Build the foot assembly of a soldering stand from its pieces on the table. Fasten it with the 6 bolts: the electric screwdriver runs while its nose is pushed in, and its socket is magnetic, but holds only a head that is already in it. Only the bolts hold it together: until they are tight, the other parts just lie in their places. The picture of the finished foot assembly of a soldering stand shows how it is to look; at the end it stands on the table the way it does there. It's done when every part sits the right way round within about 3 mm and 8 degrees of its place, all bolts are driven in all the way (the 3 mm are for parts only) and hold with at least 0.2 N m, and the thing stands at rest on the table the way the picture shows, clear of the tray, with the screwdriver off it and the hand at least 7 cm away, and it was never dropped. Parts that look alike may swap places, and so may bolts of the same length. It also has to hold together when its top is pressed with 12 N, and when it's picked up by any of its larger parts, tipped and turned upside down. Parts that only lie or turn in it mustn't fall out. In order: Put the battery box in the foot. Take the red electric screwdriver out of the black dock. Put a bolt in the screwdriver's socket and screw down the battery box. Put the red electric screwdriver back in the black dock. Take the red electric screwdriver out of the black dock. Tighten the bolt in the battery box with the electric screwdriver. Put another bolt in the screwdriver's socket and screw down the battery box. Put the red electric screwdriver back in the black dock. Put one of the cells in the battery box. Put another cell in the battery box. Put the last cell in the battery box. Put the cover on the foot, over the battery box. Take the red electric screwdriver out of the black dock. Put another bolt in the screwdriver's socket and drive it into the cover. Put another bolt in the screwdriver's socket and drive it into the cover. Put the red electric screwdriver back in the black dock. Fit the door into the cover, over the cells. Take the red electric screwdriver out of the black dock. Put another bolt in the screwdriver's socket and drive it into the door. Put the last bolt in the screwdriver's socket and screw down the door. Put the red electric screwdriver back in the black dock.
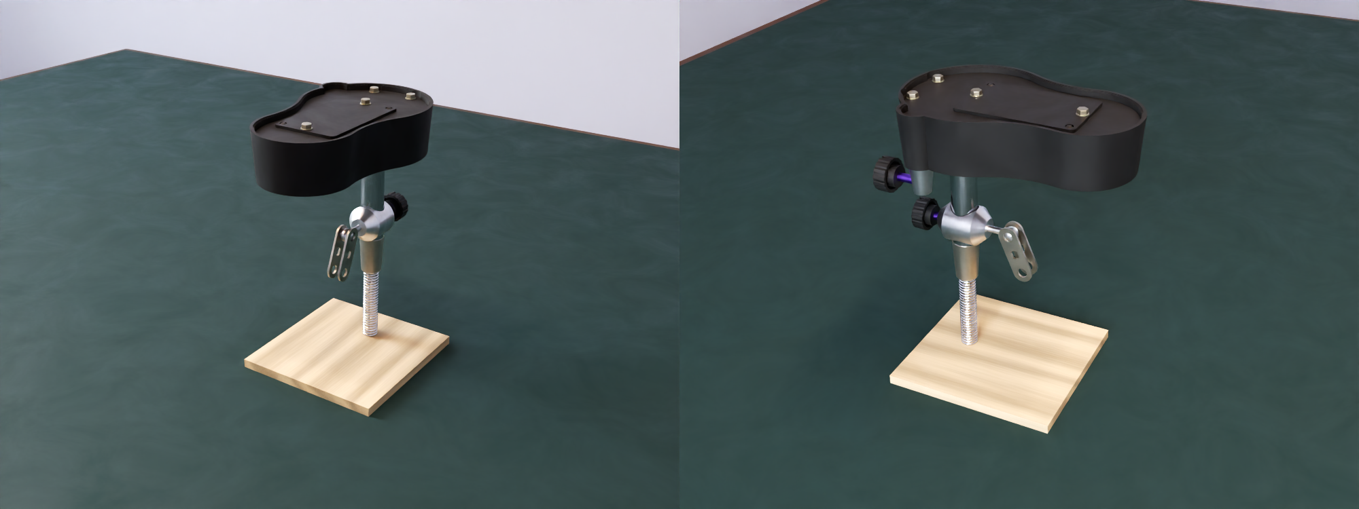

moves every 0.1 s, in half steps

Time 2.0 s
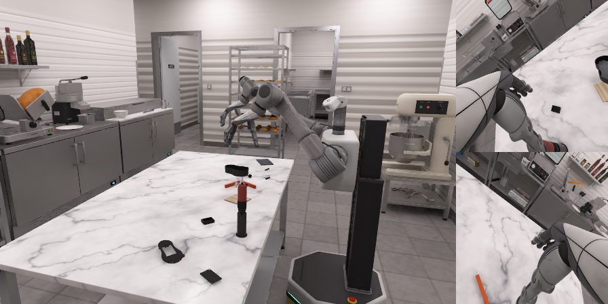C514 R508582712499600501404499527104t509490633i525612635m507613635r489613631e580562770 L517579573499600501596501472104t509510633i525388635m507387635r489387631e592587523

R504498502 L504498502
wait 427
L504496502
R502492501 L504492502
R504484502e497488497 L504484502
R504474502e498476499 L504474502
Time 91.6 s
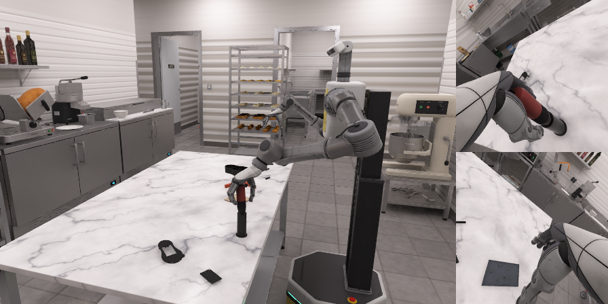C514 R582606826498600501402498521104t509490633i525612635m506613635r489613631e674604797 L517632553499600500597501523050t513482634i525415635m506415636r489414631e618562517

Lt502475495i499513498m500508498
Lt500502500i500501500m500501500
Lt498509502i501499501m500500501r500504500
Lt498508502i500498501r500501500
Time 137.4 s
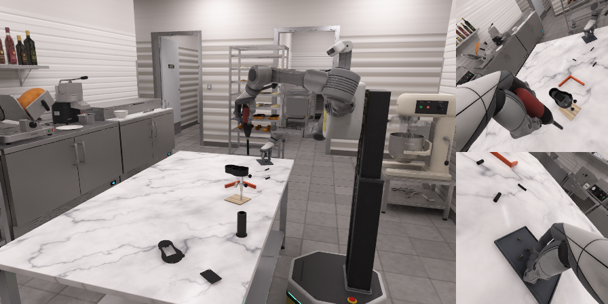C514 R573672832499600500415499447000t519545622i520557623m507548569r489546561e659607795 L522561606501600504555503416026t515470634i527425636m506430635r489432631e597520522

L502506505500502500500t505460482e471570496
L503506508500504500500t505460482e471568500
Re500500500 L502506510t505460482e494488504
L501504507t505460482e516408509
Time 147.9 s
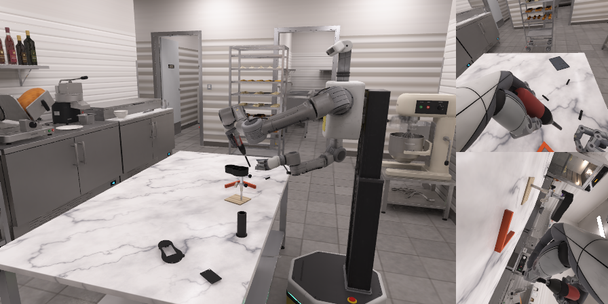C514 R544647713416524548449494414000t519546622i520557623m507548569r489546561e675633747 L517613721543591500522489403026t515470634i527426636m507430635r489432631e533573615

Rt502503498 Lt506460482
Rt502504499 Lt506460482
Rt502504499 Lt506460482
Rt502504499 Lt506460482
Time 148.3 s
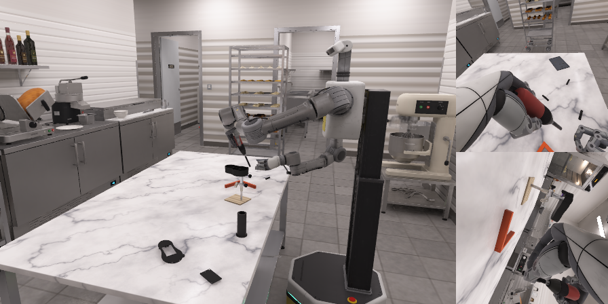C514 R544647713416524548449494414000t519546622i520557623m507548569r489546561e675633747 L517613721543591500522489403026t515470634i527426636m507430635r489432631e533573615

Rt502504498 Lt506460482
Rt502504498 Lt506460482m501506498
Rt502504498 Lt506460482
Rt502504499 L503492499t506460482
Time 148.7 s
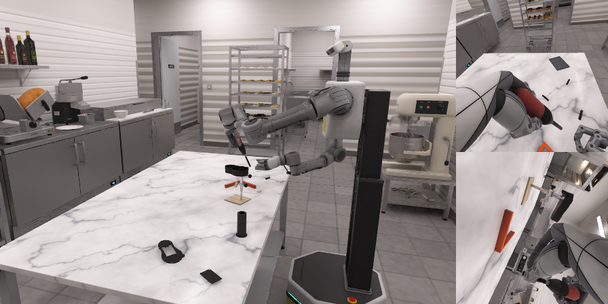C514 R544647713416524548449494414000t519546622i520556623m507548569r489546561e675633747 L517613721543591500522489403026t515470634i527425636m507430635r489432631e533573615

Rt502504499 L503486499t506460482
Rt502504499 L503474499t506460482
Rt502504498 L503466497t506460482
Rt502503498 L513462495502500505500t506460482
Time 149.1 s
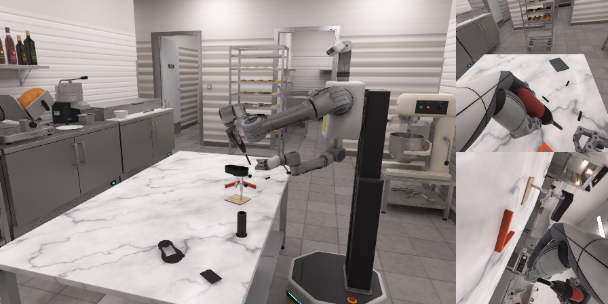C514 R543647713416524548449494414000t519546622i520557623m507548569r489546561e675633747 L517609721542591500522490403026t515470634i527425636m507430635r489432631e532571615

Rt502503498 L523462493502500510500t506460482
Rt502504499 L536468488502500516500t506460482
Rt502504499 L546474486502500521500t507460482
Rt502504499 L552480482503500523500t507460482
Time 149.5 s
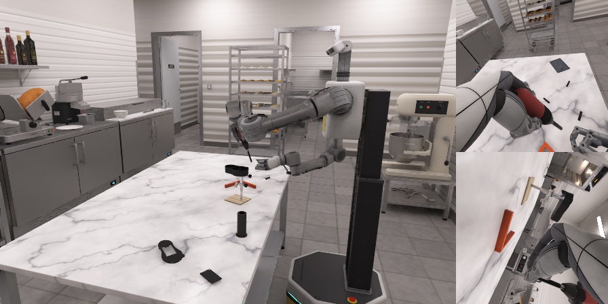C514 R544647713416524548449494414000t519546622i520556623m507548569r489546561e675633747 L523603719532595501523493403026t515470634i527425636m507430635r489432631e532570610

Rt502504498 L555480481505500524500t507460482
R501498498t502504498 L555480481505502524500t507460482
Rt502504499 L557482482503502523500t507460482
Rt502504499 L551482484504500521500t507460482
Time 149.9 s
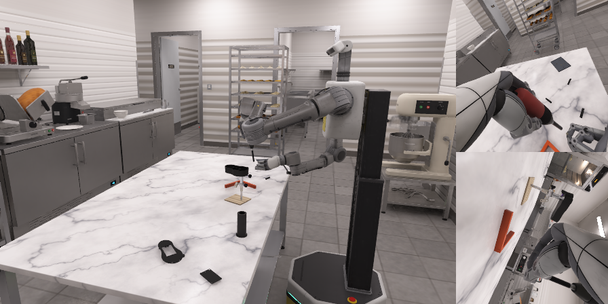C514 R543647713416524548449494414000t519546622i520556623m507548569r489546561e674633747 L534600715514599504524501403026t515470634i527425636m507430635r489432631e533572603

Rt502504499 L546484486504500520500t507460482
Rt502503498 L536488488502500514500t507460482
Rt502503498 L526492492500500509500t507460482
Rt502504498 L513494495499500506500t507460482
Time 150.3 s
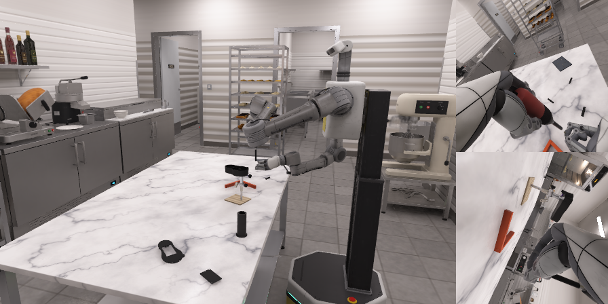C514 R543647713416524548449494414000t519545622i520556623m507548569r489546561e674633747 L541598713502600506524506403026t515470634i527426636m507430635r489432631e534573601

Rt502504499 Lt507460482
Rt502504499 Lt507460482
Rt502504499 Lt507460482
Rt502504499 Lt507460482
Rt502504498 Lt507460482
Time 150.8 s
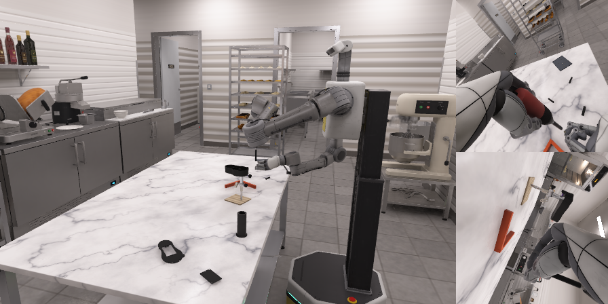C514 R543647713416524548449494414000t519546622i520557623m507548569r489546561e674633747 L541598712501600506524506403026t515470634i527426636m507430635r489432631e534573601

Rt502503498 Lt507460482
Rt502503498 Lt507460482
Rt502504499 Lt507460482
Rt502504499 Lt507460482
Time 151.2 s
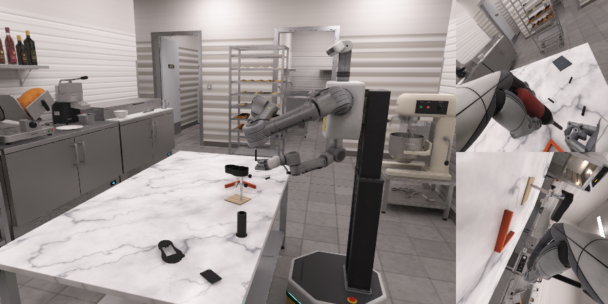C514 R543647713416524548449494414000t519545622i520556623m507548569r489546561e674633747 L541598712501600506524506403026t515470634i527426636m507430635r489432631e534573601

Rt502504499 Lt507460482
Rt502504499 Lt507460482
Rt502504499 Lt507460482
Rt502504498 Lt507460482
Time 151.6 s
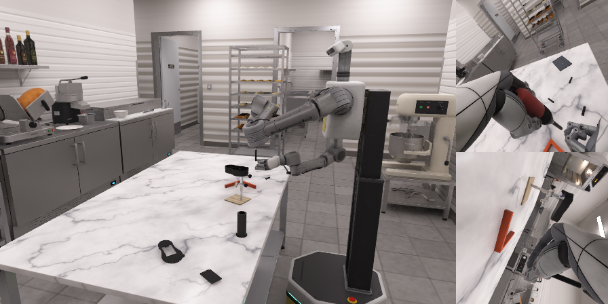C514 R543647713416524548449494414000t519546622i520557623m507548569r489546561e674633747 L541598712501600506524506403026t515470634i527426636m507430635r489432631e534573601

Rt502503498 L504498500500498500500t507460482
Rt502503498 L504502500500492500500t507460482
Rt502504499 L505508498500484500500t507460482
Rt502504499 L504512495500478500500t507460482
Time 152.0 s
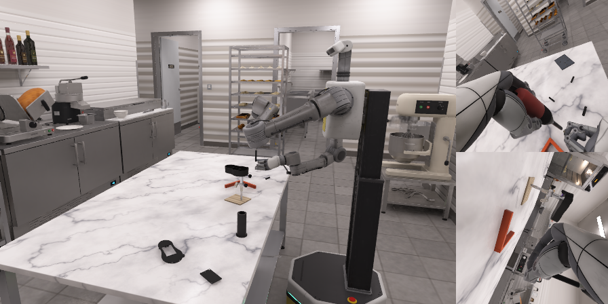C514 R543647713416524548449494414000t519545622i520556623m507548569r489546561e674633747 L541599712501600506529505405026t515470634i527426636m507430635r489432631e535575602

Rt502504499 L505514494499474502500t507460482
Rt502504498 L508514493499474502500t507460482
Rt502504498 L507514494500480500500t507460482
Rt502504498 L505512498500488500500t507460482
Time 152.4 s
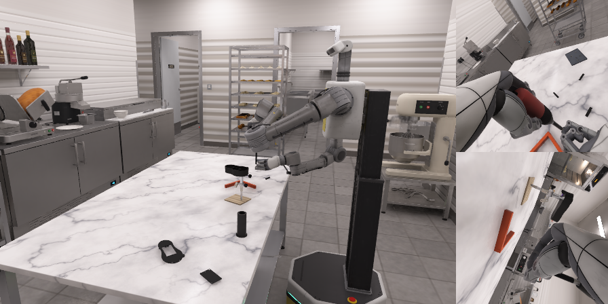C514 R543647713416524548449494414000t519546622i520556623m507548569r489546561e674633747 L542603711499600506545506411026t515470634i527426636m507430635r489432631e537581603

Rt502504499 L503508499t507460482
R503496499t502504499 L502502501t507460482
Rt502504499
Rt502503498
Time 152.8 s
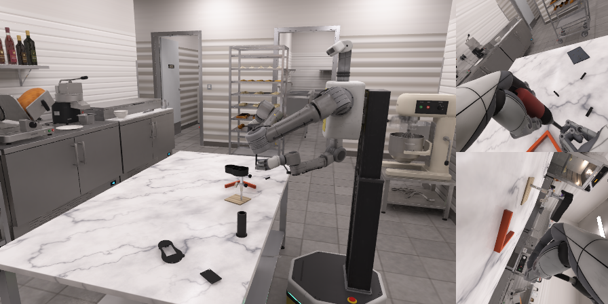C514 R544647713416524548449494414000t519546622i520557623m507548569r489546561e674633747 L542605711499600506547505412026t515470634i527426636m507430635r489432631e538582604

Rt502503498
Rt502503498
Rt502504499
Rt502504499
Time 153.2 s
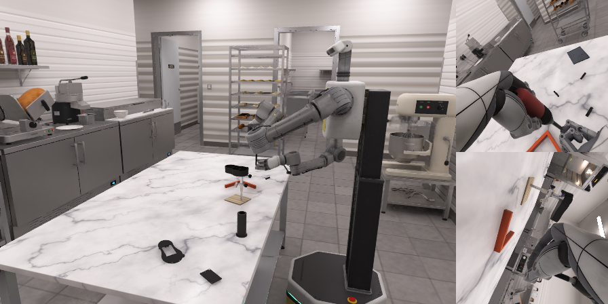C514 R544647713416524548449494414000t519545622i520556623m507548569r489546561e674633747 L542605711499600506547505412026t515470634i527426636m507430635r489432631e537582604

Rt502504499
Rt502504499
Rt502504499
Rt502504498 L500494500
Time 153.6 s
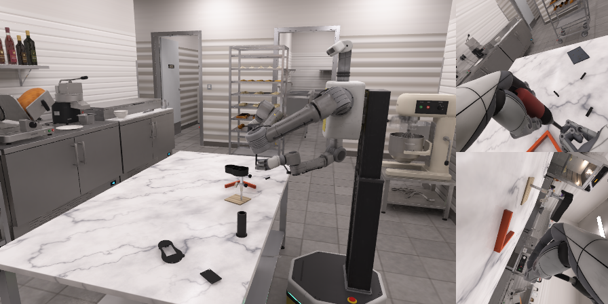C514 R544647713416524548449494414000t519546622i520556623m507548569r489546561e674633747 L542605711499600506547505412026t515470634i527426636m507430635r489432631e537582604

Rt502503498 L500496500
Rt502503498
Rt502504499 L503500499
Rt502504499 L502500501
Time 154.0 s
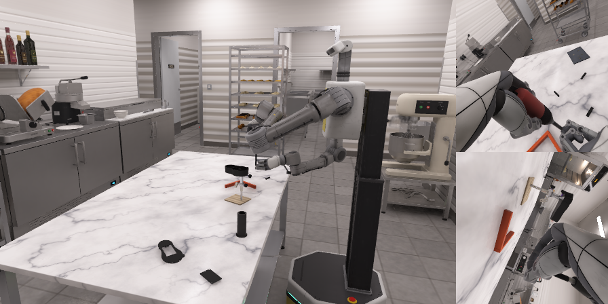C514 R544647713416524548449494414000t519545622i520556623m507548569r489546561e674633747 L542605711499600506547505412026t515470634i527426636m507430635r489432631e538582604

Rt502504499 L500500500
Rt502504499 L501500498
Rt502504499
Rt502503498 L503498499
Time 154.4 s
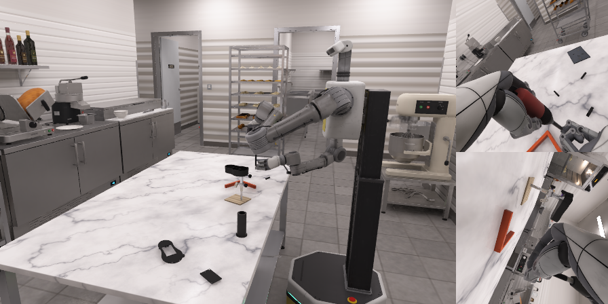C514 R544647713416524548449494414000t519546622i520557623m507548569r489546561e674633747 L541605712499600506547505412026t515470634i527426636m507430635r489432631e538582604

Rt502503498
Rt502503499
Rt502504499 L503494499
Rt502504499 L503492499
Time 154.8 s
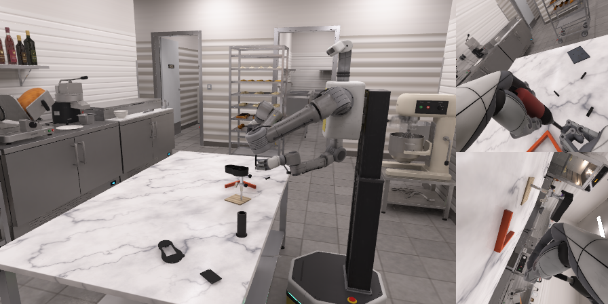C514 R544647713416524548449494414000t519545622i520556623m507548569r489546561e674633747 L541605712499600505547505412026t515470634i527426636m507430635r489432631e538582604

Rt502504499 L503490499
Rt502504498 L503488499
L503484499
Rt502503499 L503482499
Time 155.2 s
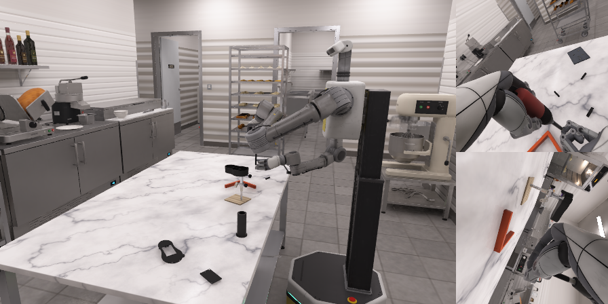C514 R544647713416524548449494414000t519545622i520556623m507548569r489546561e674633747 L541604712499600506547505412026t515470634i527426636m507430635r489432631e537581604

Rt502504499 L501480498
Rt502504499 L501476498
R502500501 L503474499
Rt502503498 L503474499
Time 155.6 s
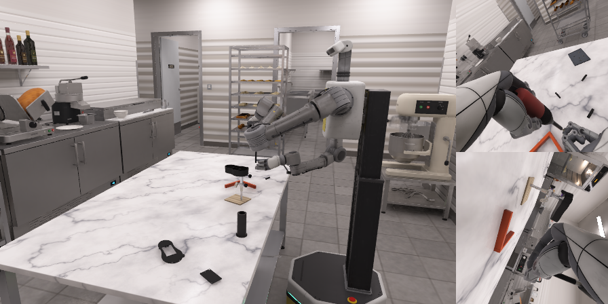C514 R544647713416524548449494414000t519546622i520557623m507548569r489546561e674633747 L541600711499600506547505412026t515470634i527426636m507430635r489432631e536579605

Rt502503498 L503482499
Rt502503499
Rt502504499
Rt502504499
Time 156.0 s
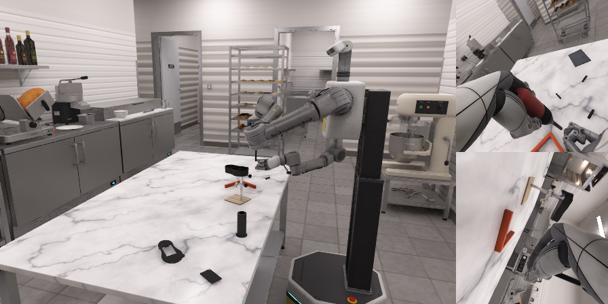C514 R544647713416524548449494414000t519545622i520556623m507548569r489546561e674633747 L541598711499600506547505412026t515470634i527426636m507430635r489432631e535578605

Rt502504499
Rt502504499
Rt502504499
Rt502503498
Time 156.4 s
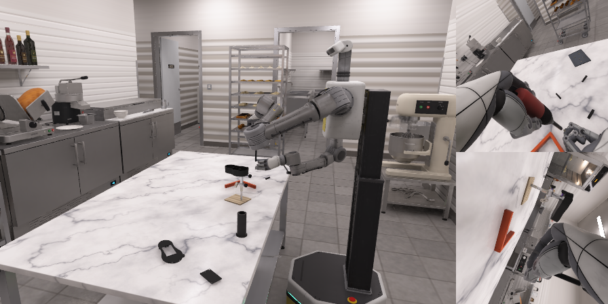C514 R544647713416524548449494414000t519546622i520557623m507548569r489546561e674633747 L541598711499600506547505412026t515470634i527426636m507430635r489432631e535578605

Rt502503498
Rt502503499 Lm500506498
Rt502504499
Rt502504499
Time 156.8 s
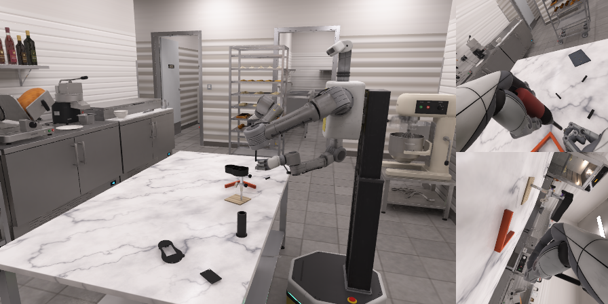C514 R544647713416524548449494414000t519545622i520556623m507548569r489546561e674633747 L541598711499600506547505412026t515470634i527425636m507430635r489432631e535578605

Rt502504499
Rt502503499
Rt502503499 L503498499500498500500
Rt502503498 L504502500502496501500e500500500
Rt502503499 L504508500502492501500
